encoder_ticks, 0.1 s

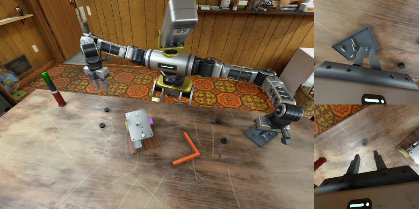R joints 134 60 -111 108 -65 100 46, 380 -280 172, 0 0 -100, 0 100 0, 41. L joints 102 91 -96 90 -88 111 8, 299 537 43, -26 -4 -97, 15 -99 0, 18. Torso joints 218. Base. Camera 871 215 635, -69 -25 -68, -34 94 -1
3573,2734,784,3281,1314,3190,2576,41,3214,3080,953,3067,1043,3315,2140,18,218,0,0,2048

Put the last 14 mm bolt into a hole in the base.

3573,2734,784,3281,1314,3190,2576,41,3203,3089,947,3080,1040,3297,2127,18,218,0,0,2048
